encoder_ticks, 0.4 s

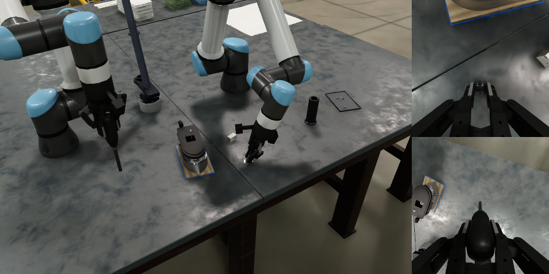R joints 1 -7 101 94 90 -14, 500 -281 317, 0 -1 -100, 26 -97 1, 35. L joints 5 23 113 128 72 64, 542 166 29, -17 -30 -94, -87 49 0, 21. Camera 1306 -400 865, -70 36 -62, 49 87 -5
2058,1972,3195,3120,3077,1888,35,2107,2313,3336,3503,2865,2779,21

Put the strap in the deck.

2059,1970,3195,3122,3078,1888,0,2107,2310,3334,3499,2865,2779,0
